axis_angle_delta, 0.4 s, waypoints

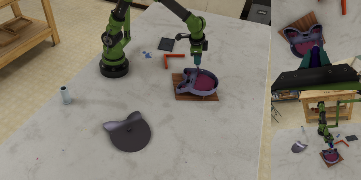R 440 74 173, 16 29 -94, -17 95 26, 28. Camera 542 -841 811, -31 64 -70, 90 44 1

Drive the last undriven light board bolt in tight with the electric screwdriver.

position: 0.0 0.2 -0.4; rotation: -0.97 0.25 -0.05 0.8; gripper: 0.0
